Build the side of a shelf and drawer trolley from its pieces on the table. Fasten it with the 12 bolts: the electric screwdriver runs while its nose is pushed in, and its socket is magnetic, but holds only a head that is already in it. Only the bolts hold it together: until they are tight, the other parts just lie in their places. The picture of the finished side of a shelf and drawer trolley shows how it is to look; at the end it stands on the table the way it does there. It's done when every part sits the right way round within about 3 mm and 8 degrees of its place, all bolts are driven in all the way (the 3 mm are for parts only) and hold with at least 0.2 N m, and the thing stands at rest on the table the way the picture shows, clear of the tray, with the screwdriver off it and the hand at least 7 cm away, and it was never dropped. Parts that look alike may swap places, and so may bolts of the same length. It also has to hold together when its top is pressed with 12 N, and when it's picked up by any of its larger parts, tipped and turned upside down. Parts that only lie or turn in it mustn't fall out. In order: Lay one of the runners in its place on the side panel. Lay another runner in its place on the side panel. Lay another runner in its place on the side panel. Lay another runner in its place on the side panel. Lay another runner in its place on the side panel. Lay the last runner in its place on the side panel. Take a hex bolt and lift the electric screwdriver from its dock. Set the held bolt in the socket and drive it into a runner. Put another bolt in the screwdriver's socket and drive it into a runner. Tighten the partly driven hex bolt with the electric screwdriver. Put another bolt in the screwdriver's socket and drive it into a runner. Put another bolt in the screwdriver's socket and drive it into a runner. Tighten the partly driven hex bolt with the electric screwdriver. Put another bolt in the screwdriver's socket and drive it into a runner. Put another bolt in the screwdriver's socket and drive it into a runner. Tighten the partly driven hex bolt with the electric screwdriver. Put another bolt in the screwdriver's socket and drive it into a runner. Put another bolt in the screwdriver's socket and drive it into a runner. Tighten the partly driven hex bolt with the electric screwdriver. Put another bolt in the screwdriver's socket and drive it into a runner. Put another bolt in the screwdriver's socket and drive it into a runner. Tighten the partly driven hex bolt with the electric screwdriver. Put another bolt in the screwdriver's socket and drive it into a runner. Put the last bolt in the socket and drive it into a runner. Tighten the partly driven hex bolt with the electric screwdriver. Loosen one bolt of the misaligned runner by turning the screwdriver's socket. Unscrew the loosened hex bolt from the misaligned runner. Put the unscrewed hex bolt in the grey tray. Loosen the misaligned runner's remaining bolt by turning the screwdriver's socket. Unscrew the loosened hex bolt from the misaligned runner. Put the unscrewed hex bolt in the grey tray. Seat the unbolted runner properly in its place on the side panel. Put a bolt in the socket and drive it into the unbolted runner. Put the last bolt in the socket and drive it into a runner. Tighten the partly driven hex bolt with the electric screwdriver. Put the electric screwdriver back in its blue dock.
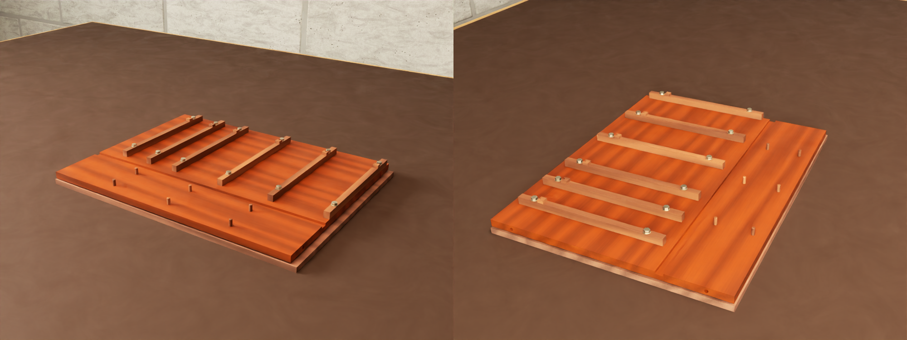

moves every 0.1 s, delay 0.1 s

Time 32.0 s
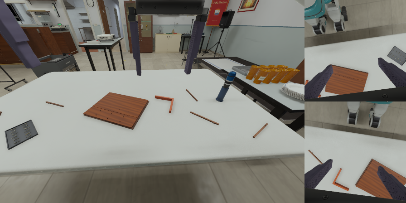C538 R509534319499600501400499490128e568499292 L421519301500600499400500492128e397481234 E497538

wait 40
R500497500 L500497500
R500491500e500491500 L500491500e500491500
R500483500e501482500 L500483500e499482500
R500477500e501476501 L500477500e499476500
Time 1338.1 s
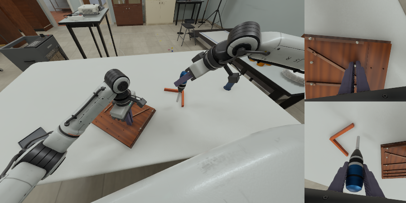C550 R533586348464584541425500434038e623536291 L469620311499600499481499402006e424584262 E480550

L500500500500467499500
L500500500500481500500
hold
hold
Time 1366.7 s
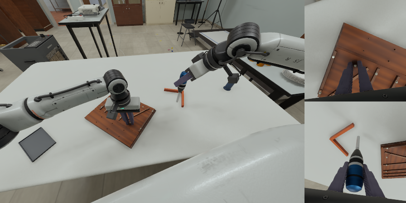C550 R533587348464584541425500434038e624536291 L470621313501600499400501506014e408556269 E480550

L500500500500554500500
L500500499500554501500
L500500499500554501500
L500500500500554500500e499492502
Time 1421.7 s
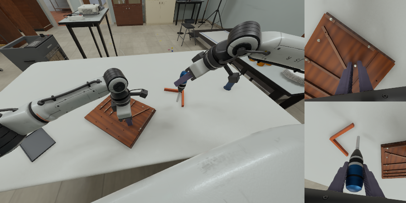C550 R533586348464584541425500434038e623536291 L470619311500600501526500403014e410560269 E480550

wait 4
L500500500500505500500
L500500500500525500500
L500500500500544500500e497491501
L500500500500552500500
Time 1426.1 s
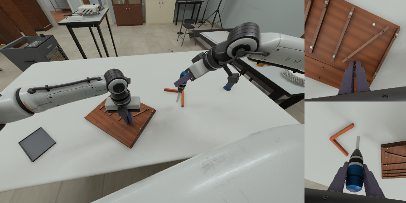C550 R533587348464584541425500434038e624536291 L472620311499600502599501516006e408546271 E480550

L500500499499446499500
L500500499500446500500e500502500
L500500499500446500500
L501500499499447500500
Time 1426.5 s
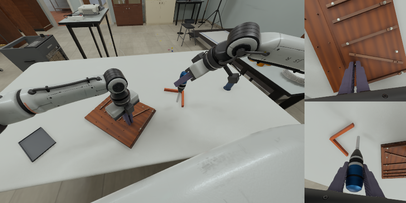C550 R533587348464584541425500434038e624536291 L472619312499600501555500584006e408548271 E480550

L501500499499447500500
L501500499500446500500e500502500
L501500500500446500500
L501500500500446499500
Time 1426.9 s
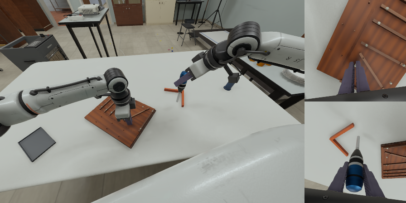C550 R533586348464584541425500434038e624536291 L472619313499600500475500597006e408549270 E480550

L501500500500446499500
L501500500500446499500e499503499
L501500500500446500500
L501500500500446500500
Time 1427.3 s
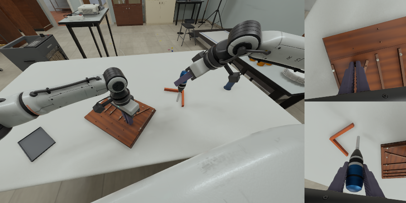C550 R533586348464584541425500434038e624535291 L471619313500600499412500547006e408551270 E480550

L501500500500446499500
L500500500500446499500
L500500500500446500500e499504498
L500500500500447500500
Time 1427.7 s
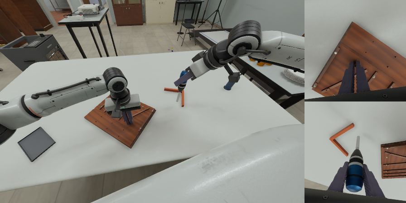C550 R533586348464584541425500434038e624535291 L470619313501600499406500467006e408554270 E480550

L500500500501447500500
L500500500501446500500
L500500500500446500500e501505499
L500500500500446499500
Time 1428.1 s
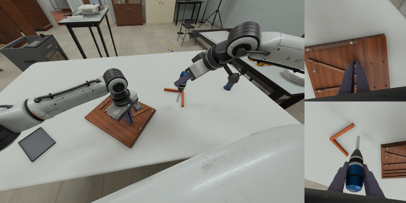C550 R533586348464584541425500434038e624536291 L469619312501600501461501408006e409557269 E480550

L499500500500451499515
L499500500500471500508
hold
L500500500
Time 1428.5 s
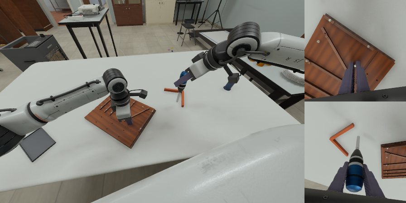C550 R533587348464584541425500434038e624536291 L470619311501600501526501403009e409560268 E480550

hold
hold
hold
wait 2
L500500500500504500500
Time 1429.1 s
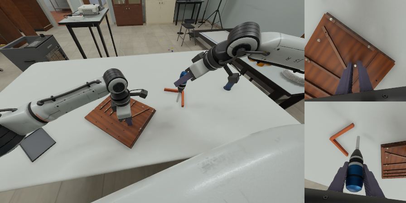C550 R533587348464584541425500434038e624536291 L470619311501600501526501403014e409560268 E480550

L500500500500523500500
L500500500500543500500e498491502
L500500499500552500500
L500499499500554500500
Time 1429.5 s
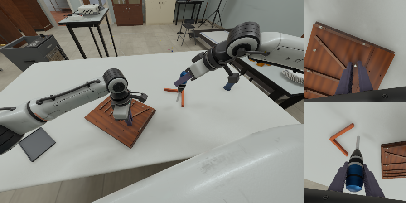C550 R533586348464584541425500434038e624536291 L469619311501600501492501400014e409558269 E480550

L500499499500554500500
L500500500500554500500
L500500500500554500500e500491502
L500500500500553500500
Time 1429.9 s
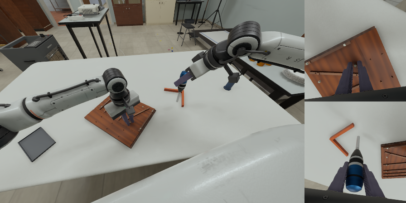C550 R533586348464584541425500434038e623536291 L469619312501600500421501439014e408555269 E480550

L499500500500553500500
L500500500500554500500
L500500500500554501500
L501500500500554501500e501492502
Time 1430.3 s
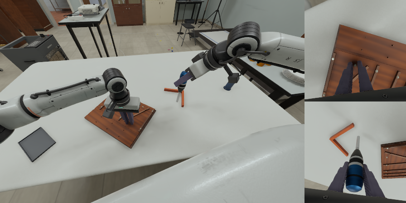C550 R533586348464584541425500434038e624536291 L470619313501600499401501517014e408553270 E480550

L501500500500554500500
L500500500500554500500
L499500500500554500500
L499500500500554500500e499494501
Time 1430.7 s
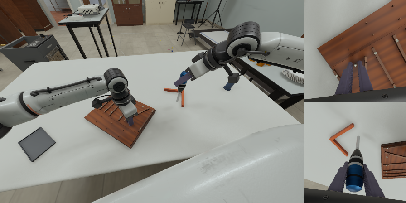C550 R533586348464584541425500434038e624536291 L471619313499600499446501584014e409550270 E480550

L500500500500553500500
L500499500500553500500
L500499500500554500500
L499501500500554500500e500494500
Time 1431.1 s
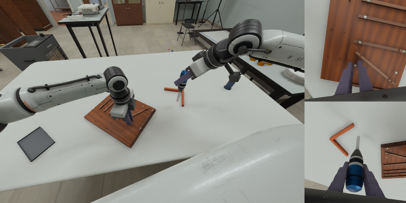C550 R533585348464584541425500434038e623535291 L472618312499600499525501597014e409547271 E480550

L500501500500554500500
L500500500501554500500
L500500500500554500500
L500499500500554500500
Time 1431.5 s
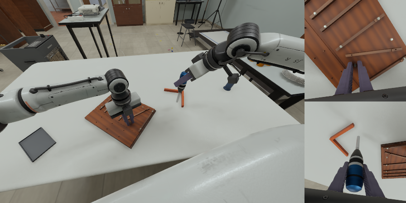C550 R533587348464584541425500434038e624536291 L472620311499600501589501547014e409547271 E480550

L500500500500554500500e499495500
L499500500500550500500
L500499500500531500500
L500500499
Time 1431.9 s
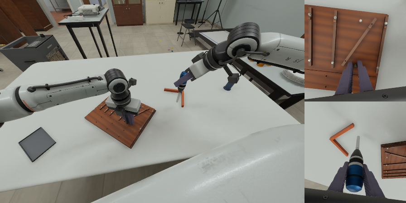C550 R533587348464584541425500434038e624536291 L471620311499600501595501468014e409545271 E480550

hold
L500500499500500499486
hold
L500500500
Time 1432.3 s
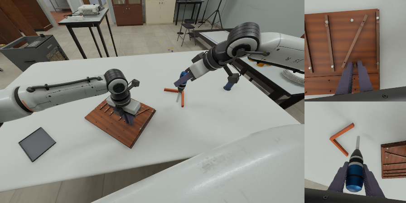C550 R533587348464584541425500434038e624536291 L471620310500600501591501459014e408545271 E480550

hold
hold
hold
L500500500500496500500
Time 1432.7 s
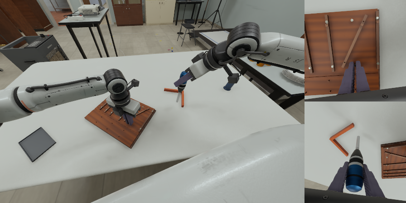C550 R533587348464584541425500434038e624536291 L471620310500600501591500459006e408546271 E480550

L500500500500477500500
L500500500500456500500
L500500500500448500500e502501501
L500500500500447500500
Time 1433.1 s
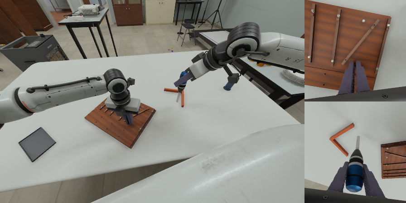C550 R533587348464584541425500434038e624536291 L471620311500600501600500494006e408547271 E480550

L500500500500446500500
L500500500500446500500e501502501
L500500500500446500500
L500500500500446500500
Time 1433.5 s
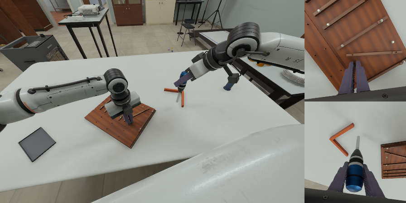C550 R533586348464584541425500434038e624536291 L472619312499600501572500569006e408547271 E480550

L500500500500446500500
L500500500500446500500e501502500
L500500500500446500500
L500500499500446500500
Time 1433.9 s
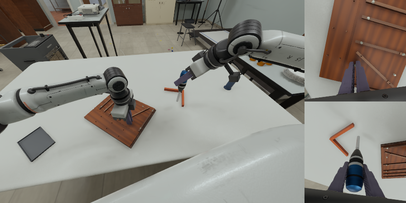C550 R533586348464584541425500434038e623535291 L472619313499600500498500600006e408548271 E480550

L500500500500446500500
L500500500499446499500e499503499
L500500499500446499500
L500500499500447500500
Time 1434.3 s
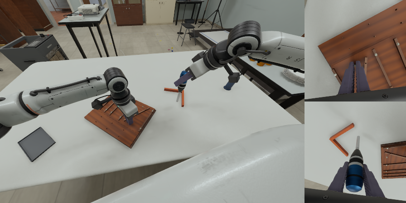C550 R533586348464584541425500434038e623535291 L471619313500600499425500566006e408550270 E480550

L500500500499447500500
L500500500499446500500
L500500500500446500500e500503499
L500500499501446500500
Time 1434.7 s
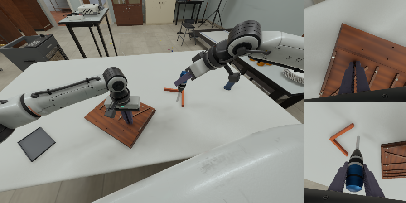C550 R533586348464584541425500434038e624535291 L470619313500600499401500489006e409553270 E480550

L500500499500446500500
L500500500500446499500
L501500500500446499500e500505499
L501500500500446500500
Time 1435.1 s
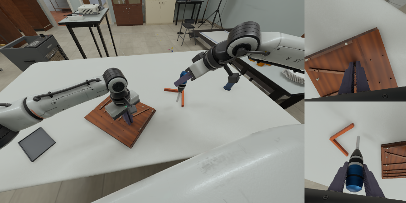C550 R533586348464584541425500434038e623536291 L469619312501600500441500419006e409556269 E480550

L501500500500446500500
L501501500500450499515
L501501500501470499508
L501501500501490500500
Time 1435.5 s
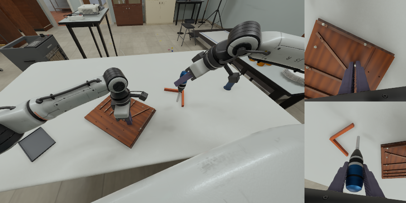C550 R533586348464584541425500434038e624536291 L470619311501600500518500402006e409559269 E480550

hold
hold
hold
hold
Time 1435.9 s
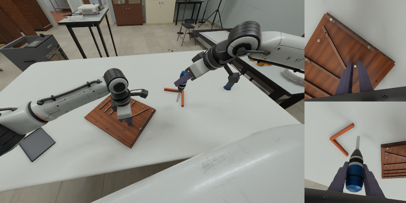C550 R533586348464584541425500434038e623536291 L470619311500600501527501404014e410559269 E480550

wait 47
L500499500
hold
L500499500
hold
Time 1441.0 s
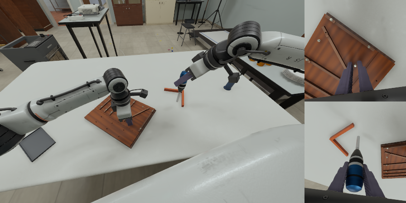C550 R533586348464584541425500434038e623536291 L470619311501600501526501404014e409559269 E480550

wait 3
L500500499500511500500
L500500500500532500500e498492501
L499500500500548500500
L499499500500553500500
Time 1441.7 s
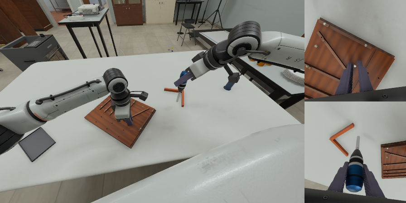C550 R533586348464584541425500434038e624536291 L470619311501600501504501400014e409558269 E480550

L500499500499554500500
L500500500500554500500
L500500500500554500500e499491502
L500500500500554500500
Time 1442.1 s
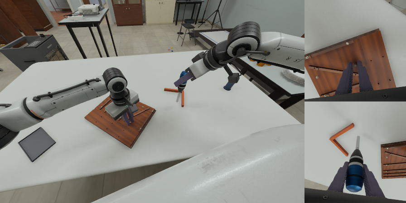C550 R533586348464584541425500434038e623536291 L469619312501600500429501430014e408555269 E480550

L500500499500554500500
L500499499500554500500
L500500500500554501500e501493501
L500500500500554501500
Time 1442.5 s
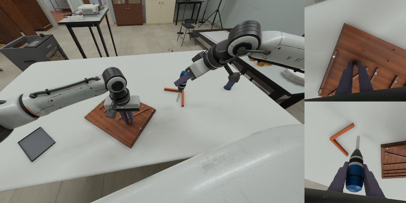C550 R533586348464584541425500434038e624535291 L470618313501600499400501505014e408552270 E480550

L500500500500553500500
L500500500500553500500
L499500500500554500500e499493501
L500500500500554500500
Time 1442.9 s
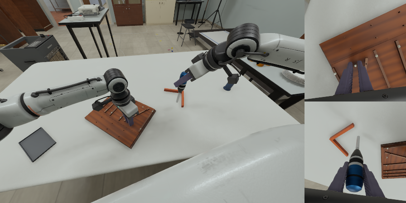C550 R533587348464584541425500434038e624536291 L471620313499600499436500577014e408551270 E480550

L500499500500554500500
L500499500500554500500
L500500500500554500500
L500501500500554500500e500494501
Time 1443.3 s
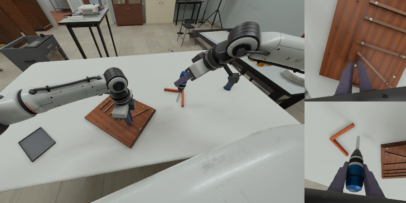C550 R533586348464584541425500434038e624536291 L472619312499600499514501599014e408548271 E480550

L500500500500554500500
L500500500500554500500
L500500500500553500500
L500500500500553500500e499496500
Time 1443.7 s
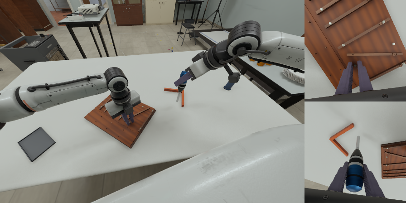C550 R533586348464584541425500434038e623536291 L472619311499600500582501557014e409546271 E480550

L500499500500554500500
L500499500500554499500
L500500500500544499500
L500501500500522500500
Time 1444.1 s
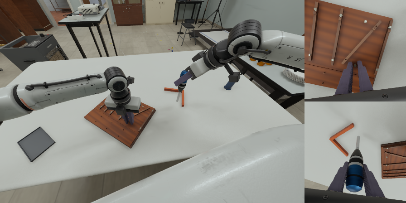C550 R533586348464584541425500434038e623535291 L471618311500600501598501478014e408545271 E480550

L500500500
hold
L500500500500500500486
L500500500e500496500
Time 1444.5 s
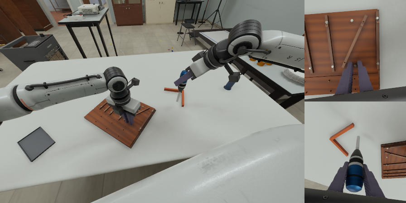C550 R533586348464584541425500434038e623535291 L471618311500600501591501459014e408545271 E480550

hold
hold
hold
hold
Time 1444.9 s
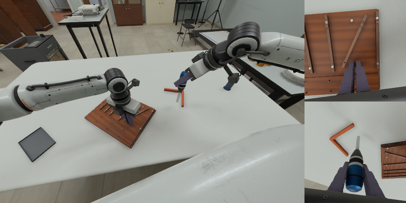C550 R533587348464584541425500434038e624536291 L471619311500600501591501459006e408545271 E480550

L500500500500489500500
L500500500500468500500
L500500500500452500500
L500500500500447500500
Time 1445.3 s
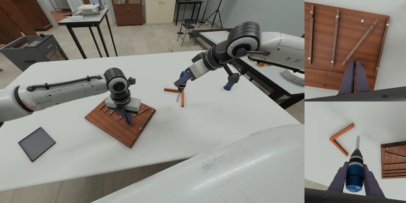C550 R533586348464584541425500434038e624536291 L471619311499600501600501491006e409545271 E480550

L500500499500446500500e499501500
Re500500500 L500500499501446500500
L500500499500446500500
L500500500500446500500
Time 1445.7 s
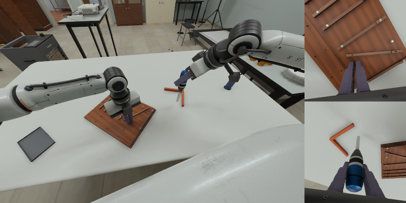C550 R533586348464584541425500434038e623536291 L472619311499600501574500567006e408546271 E480550

L501500500500446500500
L500500500500446500500
L500500500500446499500
L501500500500446499500
